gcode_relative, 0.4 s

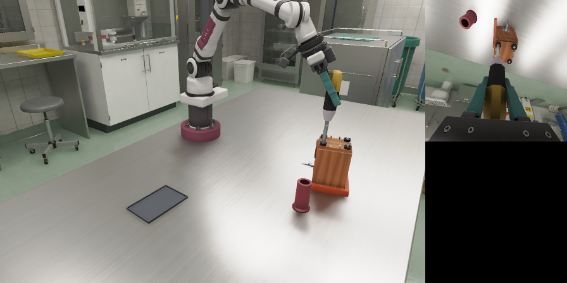R 553 -105 285, 50 14 -85, -27 96 0, 33. Camera 745 -935 530, -53 73 -43, 81 59 0

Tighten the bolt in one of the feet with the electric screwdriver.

G91 G1 X0.0 Y0.0 Z0.0 A0.0 B0.0 C0.0 S0.5
